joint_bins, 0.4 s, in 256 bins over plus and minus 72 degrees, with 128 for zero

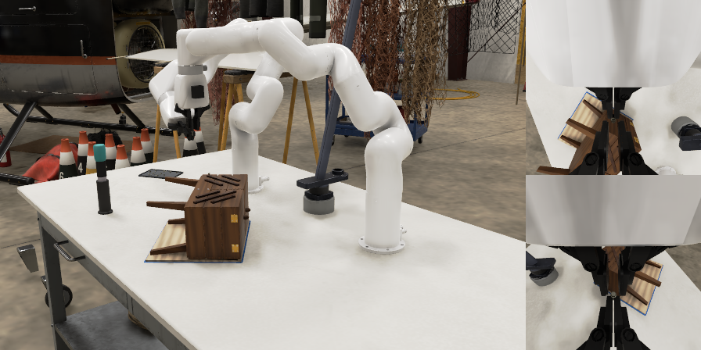R joints -10 -34 -22 156 43 87 53, 310 -272 253, 8 88 -47, 100 -9 0, 2. L joints 65 31 1 64 0 85 151, 314 -235 292, 0 0 -100, -100 8 0, 12. Camera 1191 1366 635, -56 -78 -27, -81 58 -2

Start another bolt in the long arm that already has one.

128 128 128 128 128 128 128 0 128 127 128 131 128 126 128 35
